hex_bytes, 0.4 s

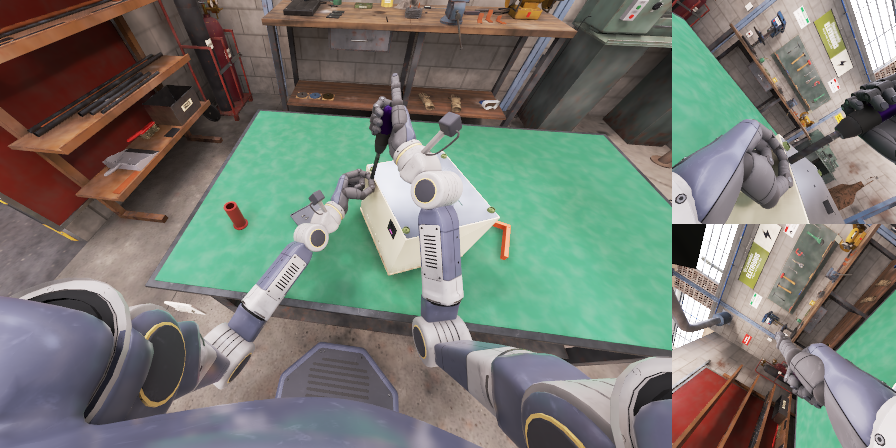R 56 244 478, -87 -15 47, 47 -3 88, 0, tips 66 95 80, 21 41 75, 5 35 69, -11 33 67, -29 45 75. L 106 429 453, 96 -10 26, 27 -1 -96, 0, tips 17 -40 106, 19 -51 107, 7 -44 66, -11 -42 59, -22 -41 53. Base. Camera 1381, 0 82 58, 100 0 0

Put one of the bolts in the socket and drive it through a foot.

7EA8027F8800800800FFF800800800800800800800800800800800800800800800800800800800800800FFF800800800800800800800800800800800800800800800800800800
